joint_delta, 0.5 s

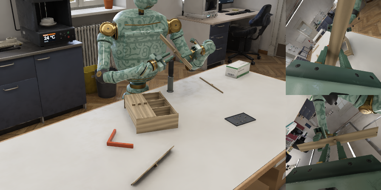R joints 43 19 -44 101 148 -61 -29, 413 71 293, -22 94 27, -80 -33 49, 23. L joints 29 19 6 118 129 -110 -64, 453 139 278, 16 -96 -23, -55 10 -83, 36. Torso joints 281. Base. Camera 2042 -697 834, -86 31 -41, 34 94 0

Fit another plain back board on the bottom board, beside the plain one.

R516475478514453544517500 L500500500500500500500464
